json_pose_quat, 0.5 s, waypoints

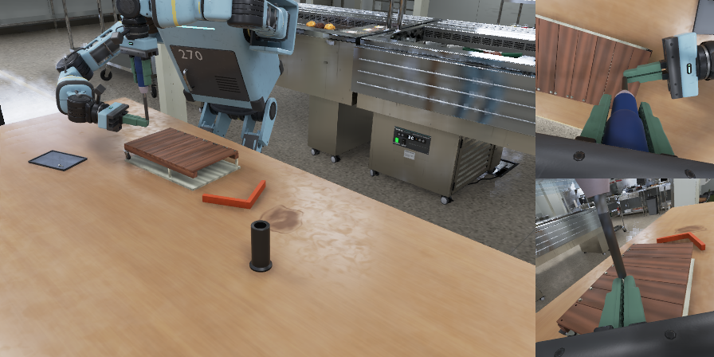R 479 7 119, -25 96 -16, 97 25 0, 2. L 476 18 251, 0 0 -100, -22 -98 0, 34. Base. Camera 1590 935 619, -81 -38 -44, -42 91 0
{"right": {"position": [0.479, 0.007, 0.119], "rotation": [0.514, -0.467, -0.600, -0.397], "gripper": 0.002}, "left": {"position": [0.476, 0.018, 0.251], "rotation": [0.001, -0.994, 0.108, 0.001], "gripper": 0.034}, "base": [0.000, 0.000, 0.000]}

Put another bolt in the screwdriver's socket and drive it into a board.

{"right": {"position": [0.480, 0.007, 0.120], "rotation": [0.515, -0.467, -0.600, -0.397], "gripper": 0.012}, "left": {"position": [0.476, 0.019, 0.253], "gripper": 0.020}}
